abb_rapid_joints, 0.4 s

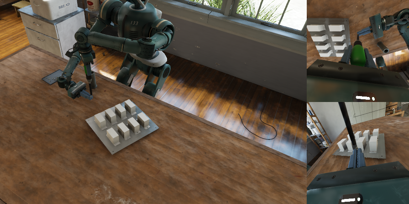R joints 49 10 -55 50 -50 68 -97, 513 79 90, -17 98 -10, 98 17 0, 2. L joints 106 23 -92 80 -76 97 33, 506 90 280, 0 0 -100, -42 -91 0, 35. Torso joints 350. Base. Camera 1138 1023 1091, -58 -44 -68, -65 76 5
T_ROB_R: MoveAbsJ [48.8,9.7,-54.7,50.4,-49.5,68.3,-96.9], vmax, fine, tool0;
T_ROB_R: g_MoveTo 1.7;
T_ROB_L: MoveAbsJ [106.3,23.0,-91.7,80.1,-75.8,97.1,33.3], vmax, fine, tool0;
T_ROB_L: g_MoveTo 34.6;
Set_torso [349.7];
Set_base [0.0,0.0,0.0];

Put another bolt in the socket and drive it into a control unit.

T_ROB_R: g_MoveTo 0.4;
T_ROB_L: MoveAbsJ [105.3,22.6,-92.1,79.4,-76.7,96.2,32.9], vmax, fine, tool0;
T_ROB_L: g_MoveTo 0.3;
Set_base [0.0,0.1,0.0];
